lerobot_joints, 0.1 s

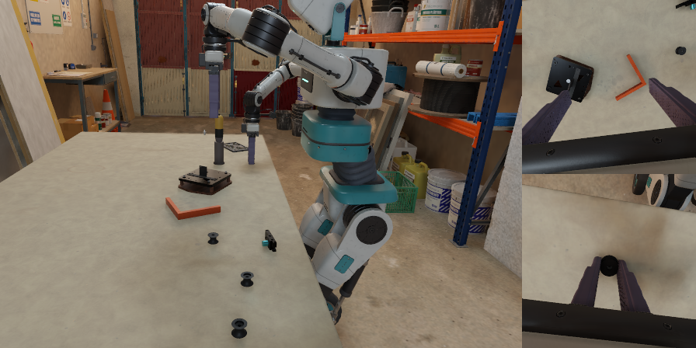R joints 90 81 -118 131 70 -69 53, 295 -332 14, 0 0 -100, -2 100 0, 27. L joints 113 28 -91 97 -68 97 -110, 430 95 298, 1 0 -100, 0 100 0, 128. Torso joints 334. Base. Camera 381 1245 491, -8 -94 -32, -100 7 4
{"right_j1.pos": 89.5, "right_j2.pos": 80.7, "right_j3.pos": -118.5, "right_j4.pos": 130.8, "right_j5.pos": 70.0, "right_j6.pos": -68.6, "right_j7.pos": 53.0, "right_grip.pos": 21, "left_j1.pos": 113.2, "left_j2.pos": 27.8, "left_j3.pos": -90.9, "left_j4.pos": 96.5, "left_j5.pos": -68.5, "left_j6.pos": 97.2, "left_j7.pos": -109.8, "left_grip.pos": 100, "t1.pos": 334.3, "forward.pos": 0.0, "left.pos": 0.0, "turn_left.pos": 0.0}

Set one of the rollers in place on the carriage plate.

{"right_j1.pos": 89.5, "right_j2.pos": 80.7, "right_j3.pos": -118.5, "right_j4.pos": 130.8, "right_j5.pos": 70.1, "right_j6.pos": -68.6, "right_j7.pos": 53.0, "right_grip.pos": 13, "left_j1.pos": 113.2, "left_j2.pos": 27.8, "left_j3.pos": -90.9, "left_j4.pos": 96.5, "left_j5.pos": -68.5, "left_j6.pos": 97.2, "left_j7.pos": -109.8, "left_grip.pos": 69, "t1.pos": 334.3, "forward.pos": 0.0, "left.pos": 0.0, "turn_left.pos": 0.0}
